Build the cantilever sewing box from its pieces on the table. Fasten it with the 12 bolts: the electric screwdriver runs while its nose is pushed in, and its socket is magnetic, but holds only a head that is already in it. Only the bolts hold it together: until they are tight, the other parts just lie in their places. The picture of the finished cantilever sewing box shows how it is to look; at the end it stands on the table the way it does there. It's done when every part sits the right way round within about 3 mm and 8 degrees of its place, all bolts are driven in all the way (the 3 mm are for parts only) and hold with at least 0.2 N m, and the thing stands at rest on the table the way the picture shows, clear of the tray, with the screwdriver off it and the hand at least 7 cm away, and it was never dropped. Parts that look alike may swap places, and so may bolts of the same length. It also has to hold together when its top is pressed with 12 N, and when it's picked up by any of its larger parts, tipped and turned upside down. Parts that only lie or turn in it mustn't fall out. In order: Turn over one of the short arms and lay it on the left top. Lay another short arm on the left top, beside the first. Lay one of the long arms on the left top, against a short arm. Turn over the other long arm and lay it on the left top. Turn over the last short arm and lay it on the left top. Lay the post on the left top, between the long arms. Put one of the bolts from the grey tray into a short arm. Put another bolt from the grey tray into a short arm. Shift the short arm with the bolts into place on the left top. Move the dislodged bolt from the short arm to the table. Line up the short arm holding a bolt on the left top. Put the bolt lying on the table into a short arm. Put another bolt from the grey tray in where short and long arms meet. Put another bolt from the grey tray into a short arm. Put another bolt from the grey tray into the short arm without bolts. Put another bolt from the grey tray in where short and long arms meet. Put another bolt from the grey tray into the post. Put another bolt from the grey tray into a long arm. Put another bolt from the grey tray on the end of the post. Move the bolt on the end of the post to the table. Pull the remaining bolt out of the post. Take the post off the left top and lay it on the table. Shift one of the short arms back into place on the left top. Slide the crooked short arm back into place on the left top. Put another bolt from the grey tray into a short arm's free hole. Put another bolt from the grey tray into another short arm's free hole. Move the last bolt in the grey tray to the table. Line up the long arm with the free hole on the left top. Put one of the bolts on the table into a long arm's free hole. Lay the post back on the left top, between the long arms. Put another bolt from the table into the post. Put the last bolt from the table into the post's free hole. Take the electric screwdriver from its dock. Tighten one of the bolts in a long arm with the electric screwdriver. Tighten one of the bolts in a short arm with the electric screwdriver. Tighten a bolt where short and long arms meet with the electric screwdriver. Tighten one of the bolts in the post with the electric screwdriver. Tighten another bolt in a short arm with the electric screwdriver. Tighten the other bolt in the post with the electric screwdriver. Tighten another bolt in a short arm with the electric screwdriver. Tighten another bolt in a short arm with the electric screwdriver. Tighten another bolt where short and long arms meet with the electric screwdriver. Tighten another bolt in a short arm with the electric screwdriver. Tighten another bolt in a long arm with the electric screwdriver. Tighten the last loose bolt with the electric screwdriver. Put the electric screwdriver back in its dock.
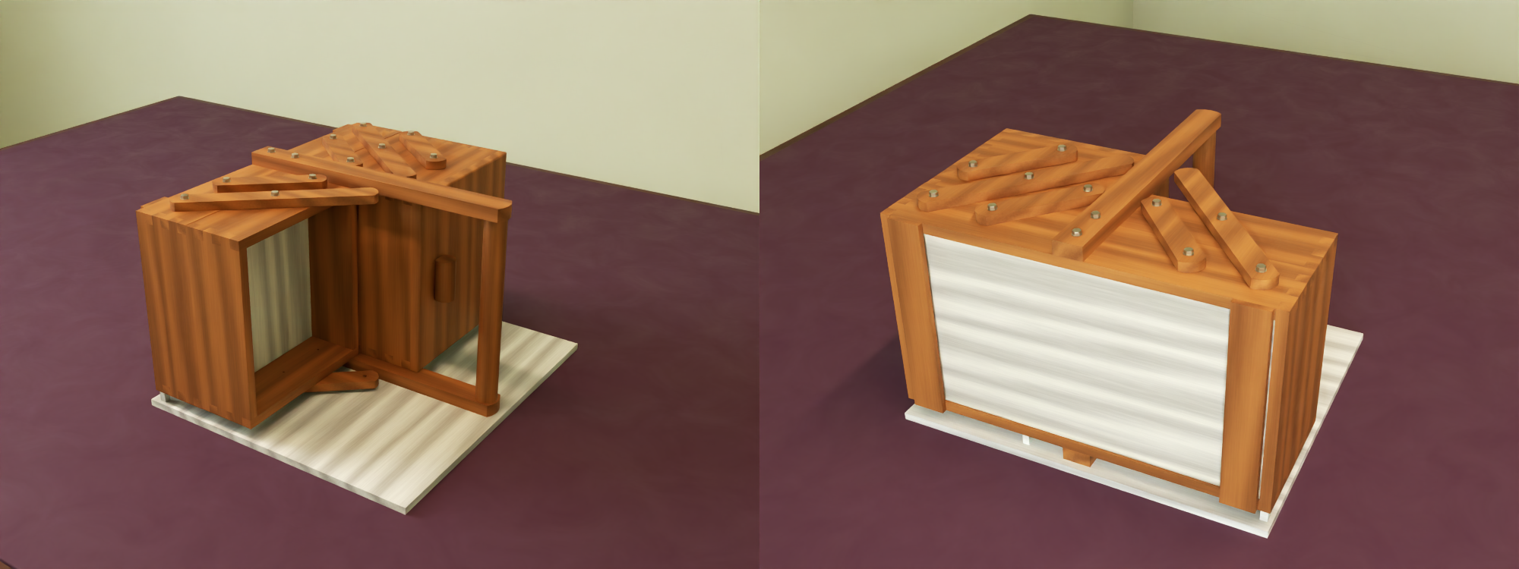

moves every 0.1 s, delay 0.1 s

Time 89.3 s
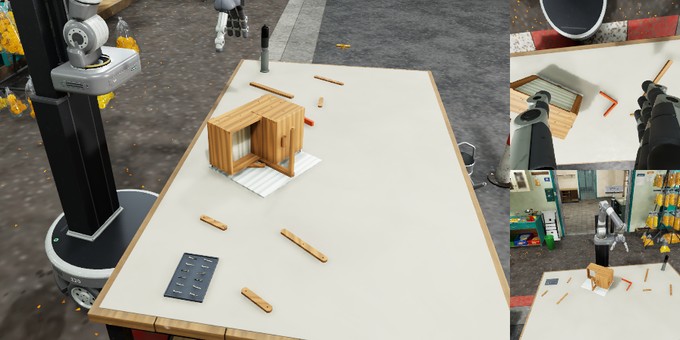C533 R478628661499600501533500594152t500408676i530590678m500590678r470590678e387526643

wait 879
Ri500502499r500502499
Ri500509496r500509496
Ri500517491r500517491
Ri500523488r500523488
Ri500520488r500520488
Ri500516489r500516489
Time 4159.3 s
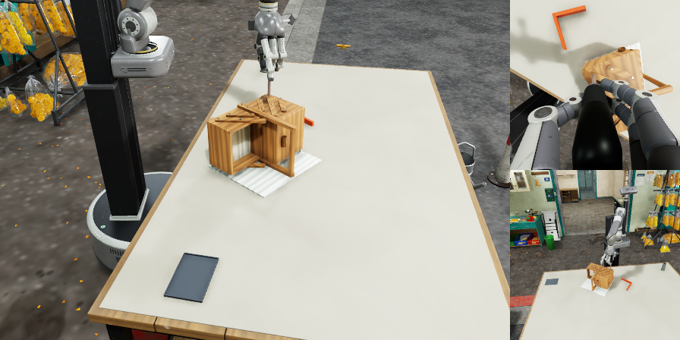C533 R512638619499600498542498409016t500478675i530517678m500517677r470595676e437537676

hold
hold
hold
hold
hold
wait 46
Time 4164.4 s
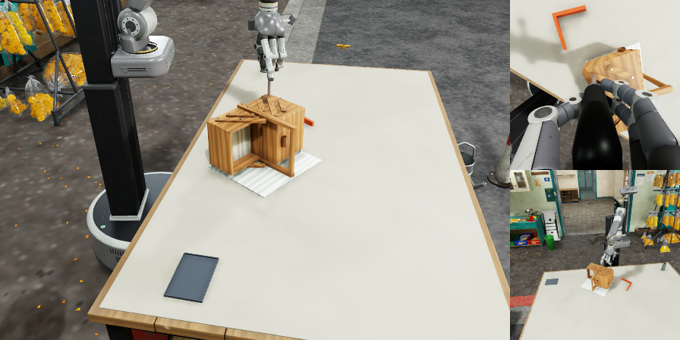C533 R512638619499600498542498409016t500478675i530517678m500517677r470595676e437537676

hold
hold
hold
R501504500
R501502500
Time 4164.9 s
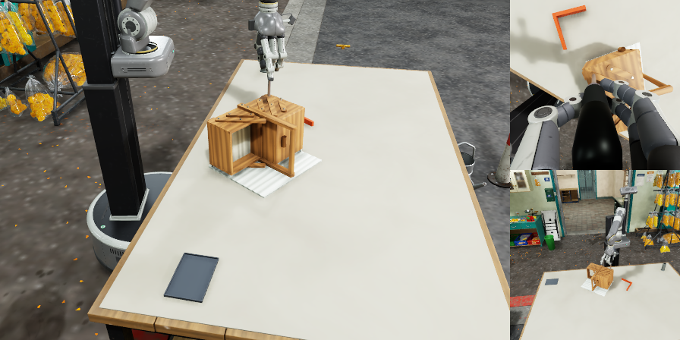C533 R512638619499600498542498409016t500478675i530517678m500517677r470595676e437537676

R501497500
R501492500
R502489499
R504484496i500481492
R509487489499500499500
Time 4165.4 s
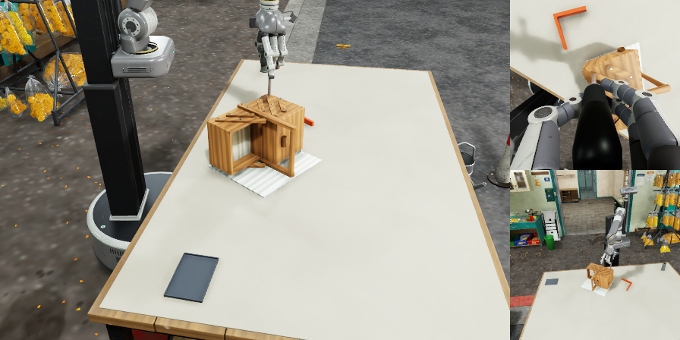C533 R513635619498600498542499409016t500478675i530517678m500517677r470595676e437537676

R514493482
R516499481500499500500
R514501484500499499500
R508501491
hold
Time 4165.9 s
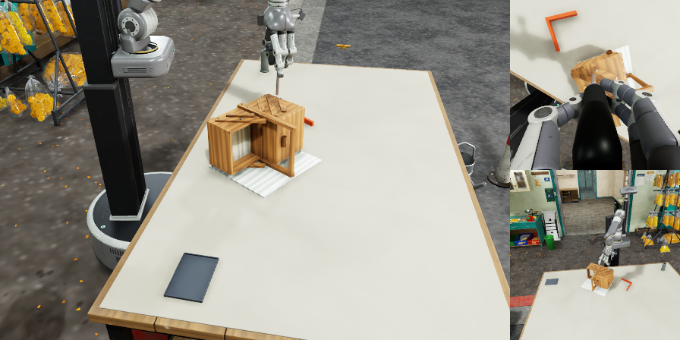C533 R520632610499600497542498409016t500478675i530517678m500517677r470595676e443541671

R500499500
hold
hold
hold
hold
hold
hold
hold
hold
hold
hold
hold
hold
hold
hold
hold
hold
hold
hold
hold
hold
hold
hold
hold
hold
hold
hold
hold
hold
hold
hold
hold
hold
hold
hold
hold
hold
Rm500486495
hold
hold
hold
hold
hold
Rm500486494
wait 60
Ri500481491
hold
hold
hold
hold
hold
hold
hold
hold
hold
hold
hold
R500499500i500482493
R504501502
